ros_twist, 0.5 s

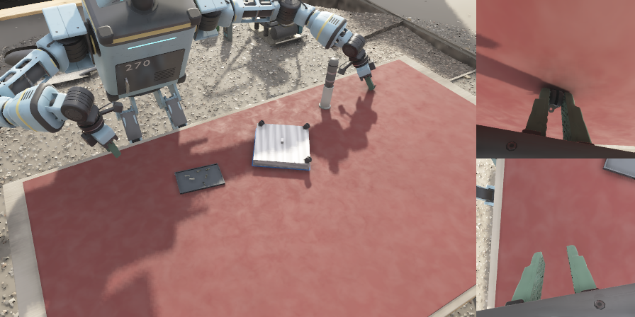R 437 -246 121, -8 24 -97, 94 34 1, 30. L 423 845 16, 30 43 -85, -82 58 0, 17. Base. Camera 1362 -310 909, -63 34 -70, 47 88 1

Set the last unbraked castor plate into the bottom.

right_twist: {linear: {x: 0.000, y: 0.000, z: 0.000}, angular: {x: 0.00, y: 0.00, z: 0.00}}
right_gripper: {position: 0.030}
left_twist: {linear: {x: 0.007, y: -0.040, z: 0.150}, angular: {x: -0.07, y: -0.09, z: 0.13}}
left_gripper: {position: 0.015}
cmd_vel: {linear: {x: 0.000, y: 0.000}, angular: {z: 0.000}}
